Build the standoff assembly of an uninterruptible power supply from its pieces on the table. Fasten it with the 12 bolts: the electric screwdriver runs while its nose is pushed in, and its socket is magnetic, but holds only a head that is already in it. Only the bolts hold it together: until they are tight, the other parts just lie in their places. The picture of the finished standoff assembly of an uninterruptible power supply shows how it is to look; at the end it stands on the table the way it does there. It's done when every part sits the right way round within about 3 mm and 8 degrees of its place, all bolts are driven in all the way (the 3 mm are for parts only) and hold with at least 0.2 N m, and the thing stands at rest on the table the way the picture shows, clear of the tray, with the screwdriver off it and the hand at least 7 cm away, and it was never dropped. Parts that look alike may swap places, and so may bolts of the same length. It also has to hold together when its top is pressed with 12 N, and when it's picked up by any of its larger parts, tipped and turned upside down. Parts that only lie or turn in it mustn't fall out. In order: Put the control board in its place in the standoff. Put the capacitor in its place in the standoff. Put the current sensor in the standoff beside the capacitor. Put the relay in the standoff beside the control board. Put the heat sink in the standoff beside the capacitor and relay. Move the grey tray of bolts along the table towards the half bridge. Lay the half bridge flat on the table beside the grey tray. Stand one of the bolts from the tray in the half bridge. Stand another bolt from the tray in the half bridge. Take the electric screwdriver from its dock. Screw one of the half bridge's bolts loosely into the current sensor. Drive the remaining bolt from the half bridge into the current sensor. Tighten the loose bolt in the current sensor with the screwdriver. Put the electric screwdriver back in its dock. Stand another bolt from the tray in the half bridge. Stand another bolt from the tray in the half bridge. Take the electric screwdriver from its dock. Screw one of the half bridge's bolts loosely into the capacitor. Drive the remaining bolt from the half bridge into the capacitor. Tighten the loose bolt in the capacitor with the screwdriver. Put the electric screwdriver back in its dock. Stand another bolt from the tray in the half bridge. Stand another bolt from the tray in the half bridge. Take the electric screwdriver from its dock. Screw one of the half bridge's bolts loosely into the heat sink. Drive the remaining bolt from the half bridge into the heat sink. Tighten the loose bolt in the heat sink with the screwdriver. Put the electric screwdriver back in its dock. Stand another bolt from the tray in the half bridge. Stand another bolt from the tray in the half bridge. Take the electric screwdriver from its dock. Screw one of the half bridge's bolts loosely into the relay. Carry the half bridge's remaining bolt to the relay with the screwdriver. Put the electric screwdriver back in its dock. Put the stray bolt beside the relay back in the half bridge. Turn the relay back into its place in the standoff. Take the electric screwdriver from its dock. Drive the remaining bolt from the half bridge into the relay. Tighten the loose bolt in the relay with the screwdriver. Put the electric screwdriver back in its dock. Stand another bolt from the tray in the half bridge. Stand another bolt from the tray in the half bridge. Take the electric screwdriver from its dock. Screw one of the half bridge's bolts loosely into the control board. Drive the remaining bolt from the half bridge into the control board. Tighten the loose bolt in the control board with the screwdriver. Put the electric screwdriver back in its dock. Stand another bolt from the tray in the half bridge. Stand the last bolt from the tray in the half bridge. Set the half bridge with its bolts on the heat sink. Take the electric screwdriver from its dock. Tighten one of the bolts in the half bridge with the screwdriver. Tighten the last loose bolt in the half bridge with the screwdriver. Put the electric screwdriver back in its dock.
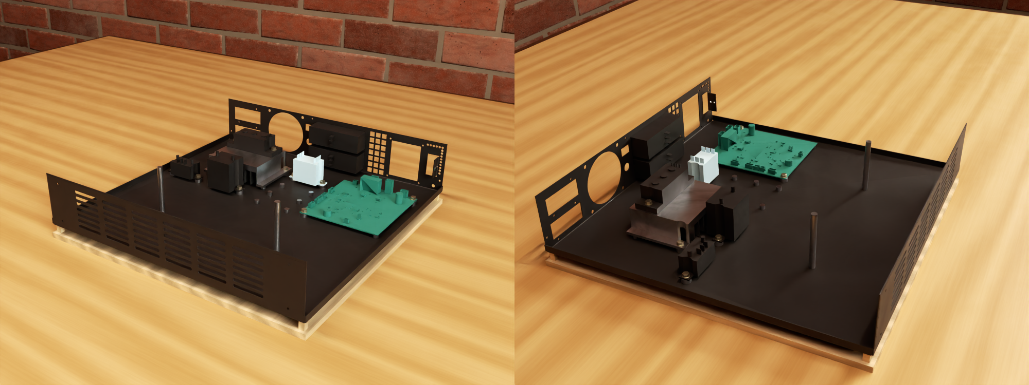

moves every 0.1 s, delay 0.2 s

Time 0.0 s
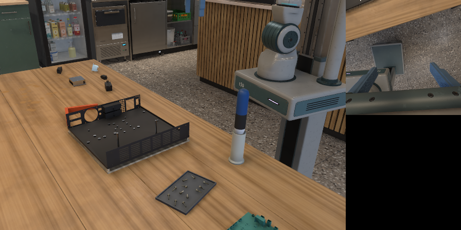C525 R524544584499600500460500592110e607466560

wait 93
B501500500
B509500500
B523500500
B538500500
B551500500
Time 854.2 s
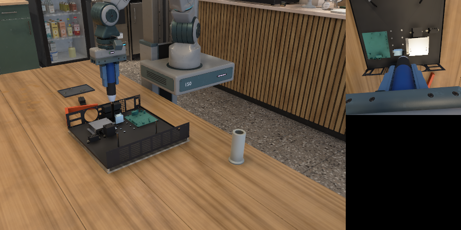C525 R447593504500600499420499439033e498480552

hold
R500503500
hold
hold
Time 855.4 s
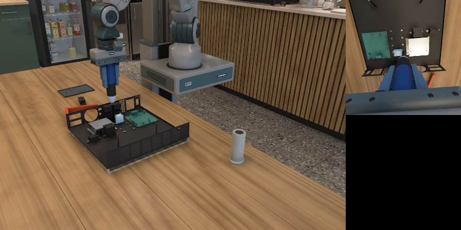C525 R447593504500600499420499440033e498480552

hold
R500504500
Re501502495
hold
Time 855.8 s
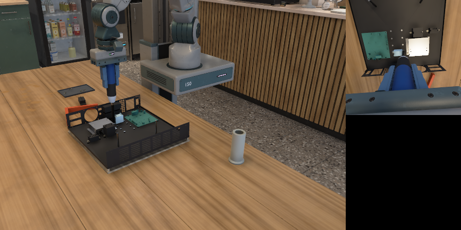C525 R447594504500600499420499440033e498480552

R500503500
hold
R500504501
hold
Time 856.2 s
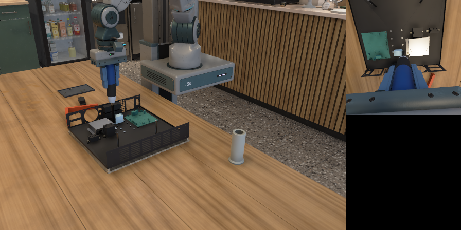C525 R447594504500600499420499440033e498480551

hold
R500503500
hold
hold
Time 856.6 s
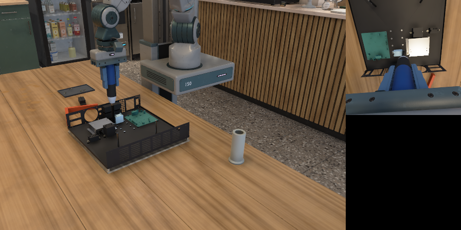C525 R447594504500600499420499439033e498480551

hold
hold
hold
hold
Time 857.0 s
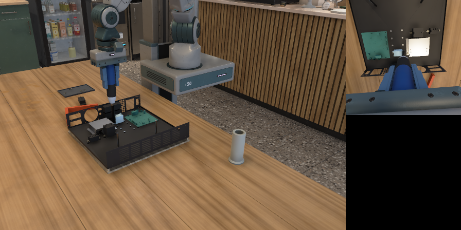C525 R447594504500600499421499439033e498480551

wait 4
R500502500
R500499500
R500495501
R500487501
R500478501
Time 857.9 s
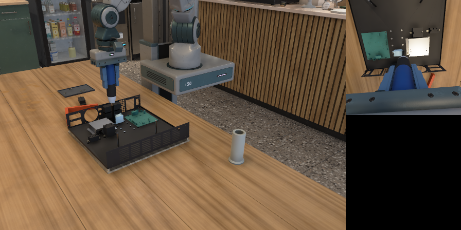C525 R447594504500600499420499439033e498480551

R500470500
R501471499
R506473497
R512476495
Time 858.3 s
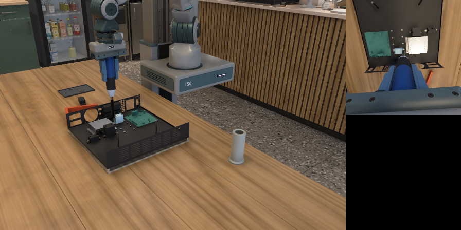C525 R447586504500600499420499439033e500478555

R521481490
R528485484
R538489479
R546492476
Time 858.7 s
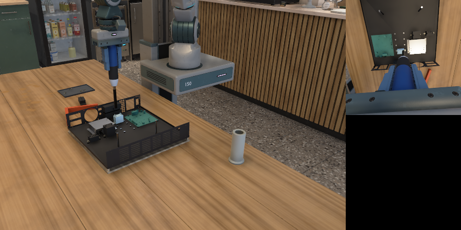C525 R452577502500600499420499440033e504475560

R550494475
R549496474
R548496474
R548497474
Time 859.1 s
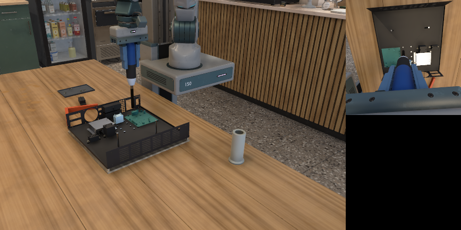C525 R469574493499600499420499439033e510474561

R548497473
R549498473
R549497473
R549495474
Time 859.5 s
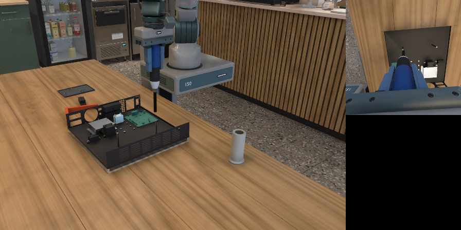C525 R489573482500600499420499440033e515475557

R549494475
R548493475
R548493475
R547493475
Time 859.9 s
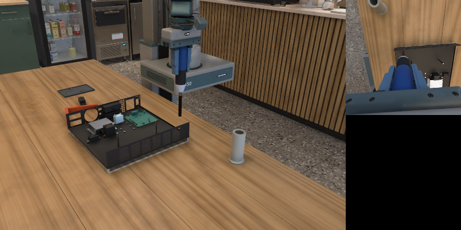C525 R509571471500600499420499440033e522478552

R548494474
R549494473
R550495474
R548496476
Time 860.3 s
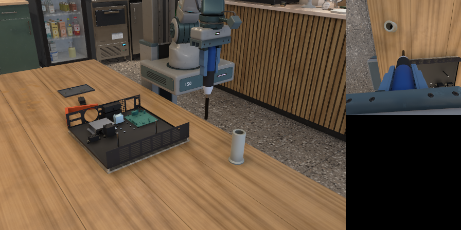C525 R529569461500600499420499440033e529483545

R536500483
R520505490
R506505497
R501501499
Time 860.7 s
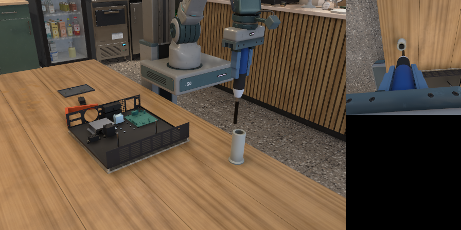C525 R546567452500600499420500439033e536490537

hold
hold
hold
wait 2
R500502501
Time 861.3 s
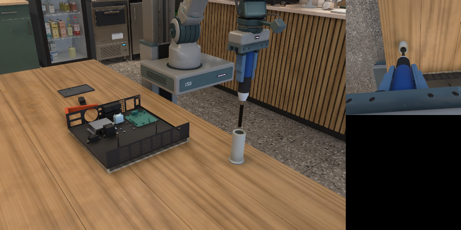C525 R549569450500600499420500439033e537492536

R500506501
R500513501
R500520500
R500528500e505507495
R500532500
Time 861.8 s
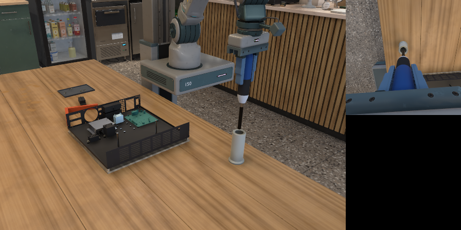C525 R549571450500600499420499439033e537492535

R500532500
R500530500
R500525501
R500519501
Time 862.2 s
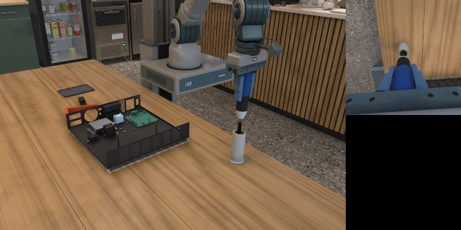C525 R549585450500600499420500439033e539495533

R500513501
R499509500
R500508500
R500507500
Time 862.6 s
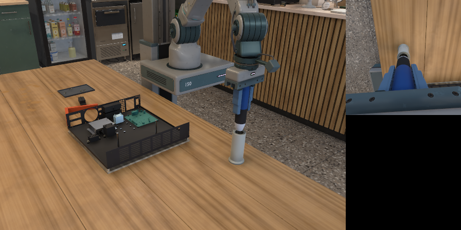C525 R549594451500600499420499439033e540498530

R500505500
R500503501
hold
hold
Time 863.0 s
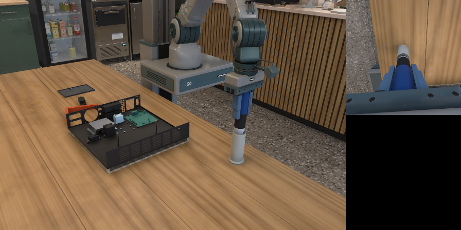C525 R549597450500600499420499439033e540499529

hold
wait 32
R499501501501500500516
hold
hold
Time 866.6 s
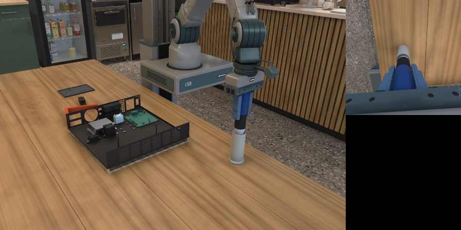C525 R550597450500600498420499439034e540499529

hold
R500499501
R500495501
R500488500
R500480500
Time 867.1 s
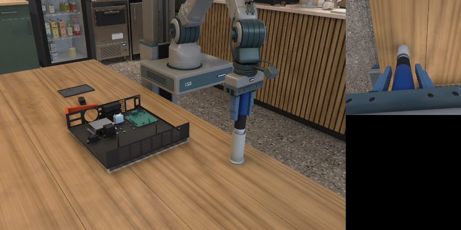C525 R549597451500600499420500439049e540499529

R500474500
R500470500
R500469499
R501469499
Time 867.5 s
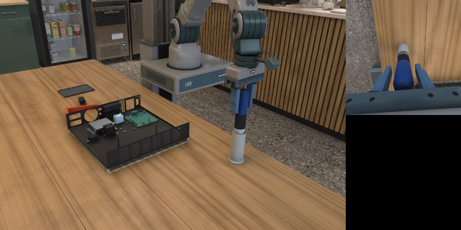C525 R549590451500600499420500439049e539497531

R500470500
R498472503500501500500
R493477507501504500503
R487483512502509501500
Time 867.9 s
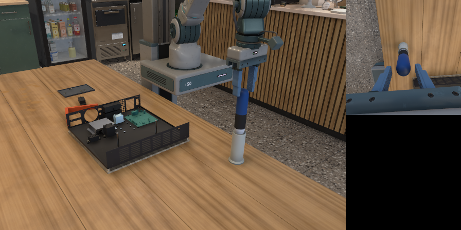C525 R549578450500600499420500439049e538493534

R478493520503515502494
R470501527504521502500
R463507533505525502500
R460511536506528502500
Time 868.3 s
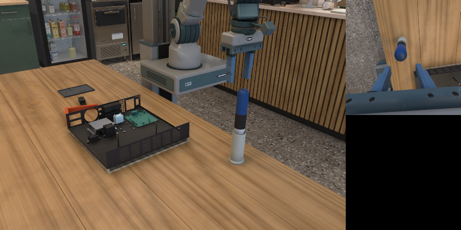C525 R546571454499600501415500447052e536489539

R460513537507528502497
R460513536507529501507
R459513535507529500500e491494508
R458514535507529500500
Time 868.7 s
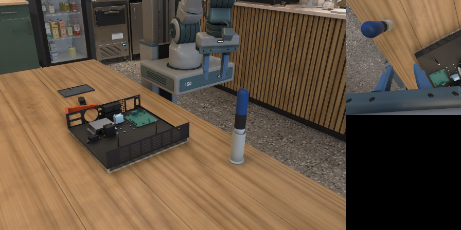C525 R529575470499600509401500485043e532483545

R458515536507529499496
R459515536507529498500
R459514535506529498500
R460514534506528497500
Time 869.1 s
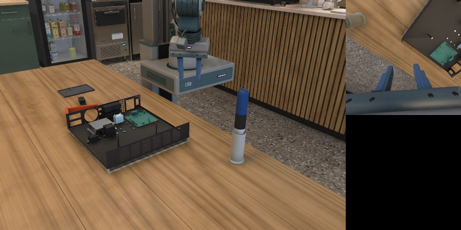C525 R512581484505598518403500526039e528481548

R461514534506528497497
R462514534505529496500
R463513534505529496500
R461514535504529495500
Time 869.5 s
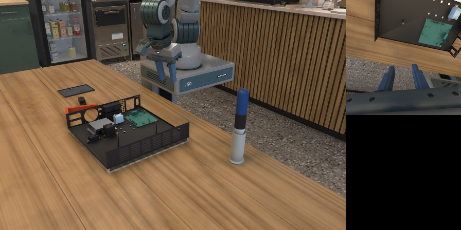C525 R495587499518596522422500562036e520480548

R460514534503528494496
R460514533503529494500
R460513532503529494500
R460513532502529494500
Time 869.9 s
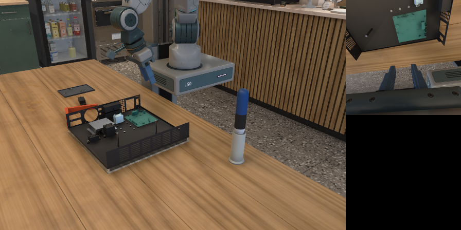C525 R480592513533593517453501588032e511481547

R459513532501528494497
R460512532500528494507
R460513531500529494500
R460514531499529494500
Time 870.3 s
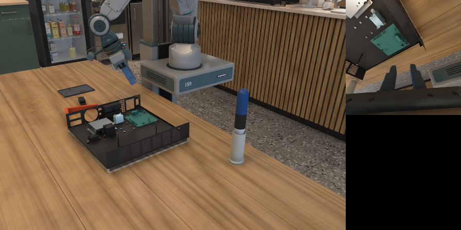C525 R463598526545589503493500600029e497485544

R459515531499529494496e455520500
R457514531498529494500
R457514530497529495500
R456513530496529495500
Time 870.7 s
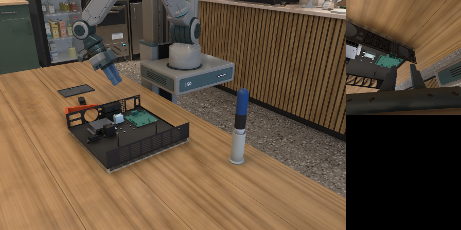C525 R447603539550585482533500594025e480492544

R457513531496529495497
R457513532496529496500
R456513532495529497500
R455512533495529497500
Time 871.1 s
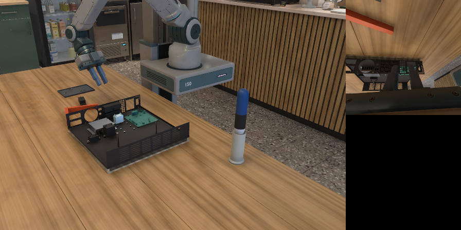C525 R429609551545579458568500573022e460501549

R454512533494529497496e465524529
R454513534494529498500
R454514534494529499500
R453513534494529499500
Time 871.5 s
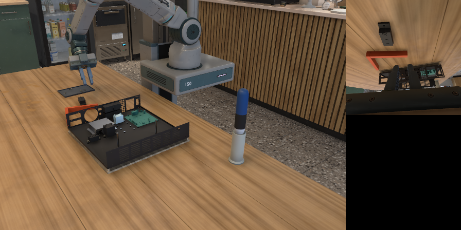C525 R413613563530574440590499544018e444510561

R452512534494529500497
R452512534494529501507
R458514530495526501500
R468517523496520501500
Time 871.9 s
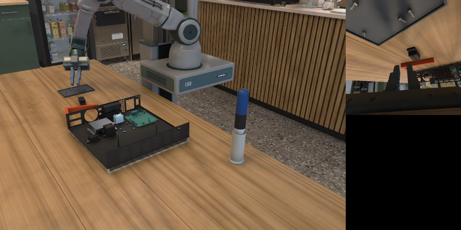C525 R392619578501567426600499500015e434519575

R481517513497513501500e491517510
R491515505
R498511500
hold
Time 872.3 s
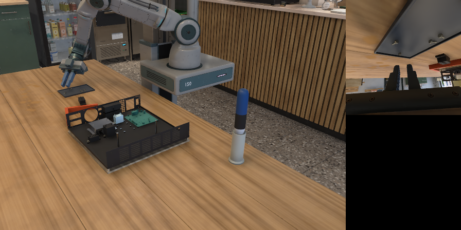C525 R379626588478562425596499471015e429526584

R500501500
hold
hold
hold
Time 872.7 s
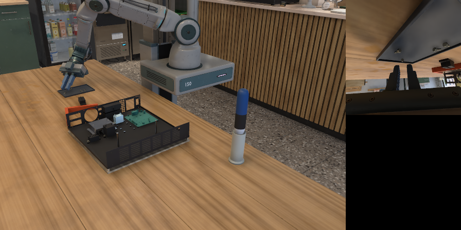C525 R378629588477562425595499470015e428529584

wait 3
R500500500500500500503
R500501500500501500500
R500502500500502500493
R499505499500503500500
R499507498500504500500
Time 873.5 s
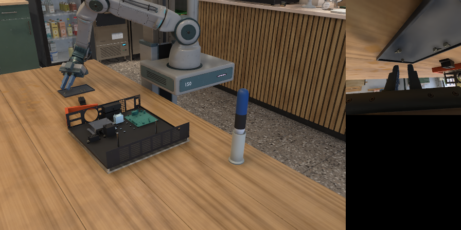C525 R378629588477562425595500470018e428529584

R500507498500504500500
R500506499
R500505500
R500504500
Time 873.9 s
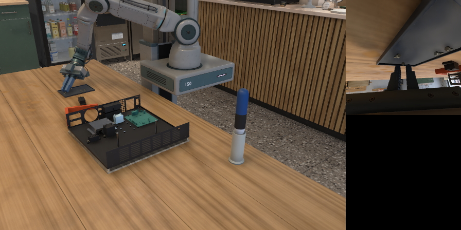C525 R378631588473562426594500465011e427529584

hold
hold
hold
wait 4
R500500499
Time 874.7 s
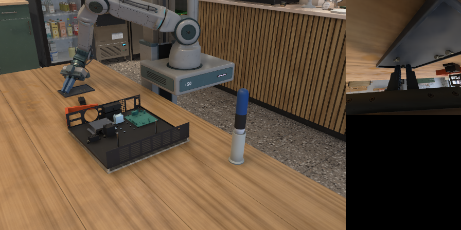C525 R378632588472562426594500465011e427530584

R500499499
hold
hold
R500500500500500500490
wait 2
